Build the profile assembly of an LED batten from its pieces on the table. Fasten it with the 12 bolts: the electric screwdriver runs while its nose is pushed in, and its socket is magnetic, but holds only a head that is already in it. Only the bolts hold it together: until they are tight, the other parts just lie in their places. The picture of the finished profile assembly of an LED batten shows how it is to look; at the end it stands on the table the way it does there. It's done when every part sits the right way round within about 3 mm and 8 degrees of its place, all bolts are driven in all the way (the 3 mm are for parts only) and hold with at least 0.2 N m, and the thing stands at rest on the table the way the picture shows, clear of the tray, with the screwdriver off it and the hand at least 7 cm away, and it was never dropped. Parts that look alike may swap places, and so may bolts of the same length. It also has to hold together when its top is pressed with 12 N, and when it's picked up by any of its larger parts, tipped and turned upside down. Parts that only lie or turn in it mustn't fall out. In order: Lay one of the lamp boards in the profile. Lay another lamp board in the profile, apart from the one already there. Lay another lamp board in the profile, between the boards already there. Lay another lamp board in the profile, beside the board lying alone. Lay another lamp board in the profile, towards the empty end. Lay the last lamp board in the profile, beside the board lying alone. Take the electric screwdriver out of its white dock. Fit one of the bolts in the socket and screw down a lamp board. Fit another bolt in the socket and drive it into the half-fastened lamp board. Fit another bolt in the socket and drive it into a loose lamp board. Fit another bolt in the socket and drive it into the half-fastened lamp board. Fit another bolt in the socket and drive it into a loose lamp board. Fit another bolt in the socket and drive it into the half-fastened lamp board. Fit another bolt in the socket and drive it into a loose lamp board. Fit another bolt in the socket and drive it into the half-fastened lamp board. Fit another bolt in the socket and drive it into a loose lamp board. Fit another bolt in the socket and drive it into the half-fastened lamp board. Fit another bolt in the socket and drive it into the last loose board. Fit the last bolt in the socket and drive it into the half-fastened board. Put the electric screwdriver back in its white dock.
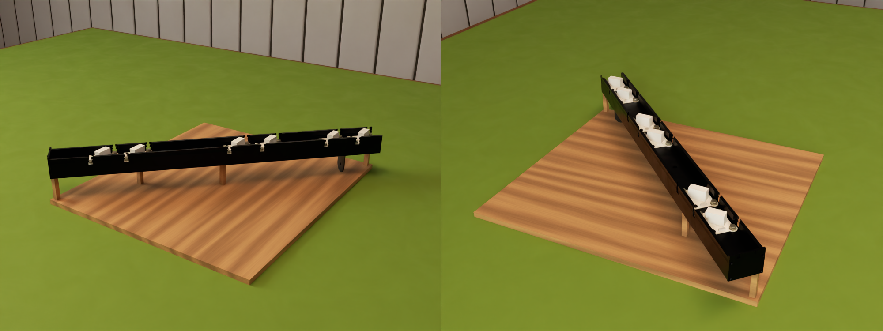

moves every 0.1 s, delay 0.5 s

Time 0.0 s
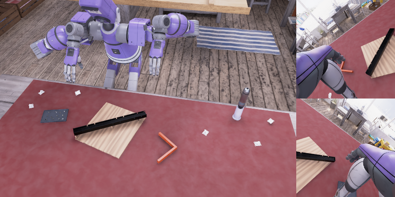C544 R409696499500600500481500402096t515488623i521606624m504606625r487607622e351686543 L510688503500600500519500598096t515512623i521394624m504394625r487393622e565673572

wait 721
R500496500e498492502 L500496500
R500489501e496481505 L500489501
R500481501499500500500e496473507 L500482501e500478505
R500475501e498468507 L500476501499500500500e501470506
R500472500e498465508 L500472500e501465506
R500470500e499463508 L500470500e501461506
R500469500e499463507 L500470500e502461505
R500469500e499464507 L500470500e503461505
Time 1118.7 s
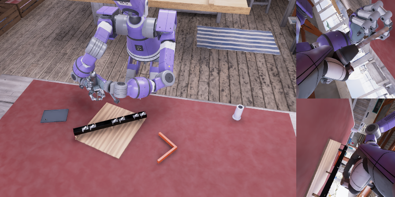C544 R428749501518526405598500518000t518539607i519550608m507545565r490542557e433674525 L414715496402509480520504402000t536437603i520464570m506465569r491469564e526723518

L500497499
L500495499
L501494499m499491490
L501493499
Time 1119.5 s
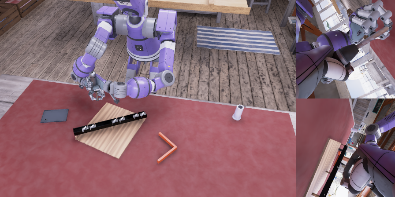C544 R428748501518525405598500519000t518539607i519551608m507545565r490542557e433674525 L414714495402509480520504402000t536437603i520464570m506465569r491468565e525722518

hold
Lm500491489
Ri501497498
hold
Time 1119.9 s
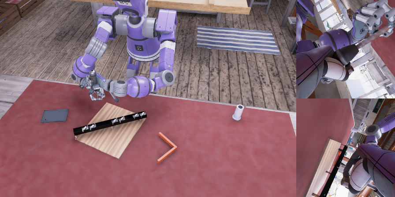C544 R428749501518525405598500519000t518540606i519550607m507545565r490542557e433674525 L414711495402509480520504402000t536437603i520464570m505465569r491468565e525721517

hold
hold
Lm501491490
hold
Li502492487
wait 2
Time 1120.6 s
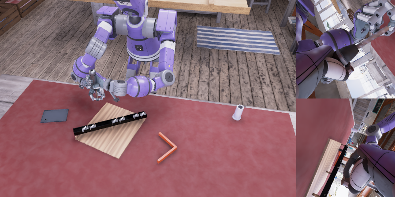C544 R428749501518525405598500519000t518541606i520550607m507545565r490542557e433674525 L414711495402509480520504402000t536437603i519464570m505465569r491468565e525721517

hold
hold
Lm500491489
Lr498489488
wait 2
Lm499491490
hold
Lr499489488
hold
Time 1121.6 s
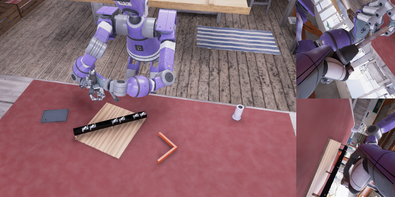C544 R428749501518525405598500519000t518541606i520550607m507545565r490542557e433674525 L414711495402509480520504402000t536437603i520464570m506465569r490468565e525721517

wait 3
Lm500491489r500489487
hold
hold
Lm501491490
hold
hold
Li501492488
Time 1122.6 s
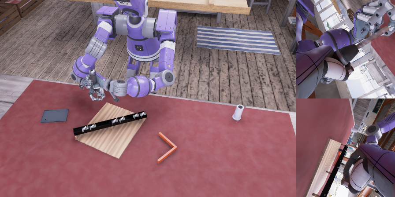C544 R428749501518525405598500519000t518541606i520550607m507545565r490542557e433674525 L414711495402509480520504402000t536437603i520464570m505465569r491468565e525721517

hold
hold
Lm500491490
hold
Lr499489488
hold
Lm499491489
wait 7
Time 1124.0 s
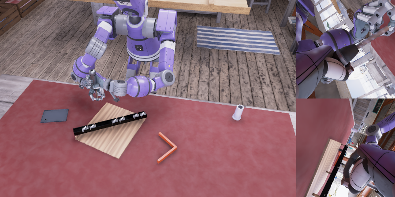C544 R428749501518525405598500519000t518541606i520550607m507545565r490542557e433674525 L414711495402509480520504402000t536437603i520464570m505465569r491468565e525721517

Lm500491490
hold
hold
hold
Lr498489487
Lm501491489
hold
hold
hold
Lr499489487
hold
hold
hold
Lm500491490
Lr500489488
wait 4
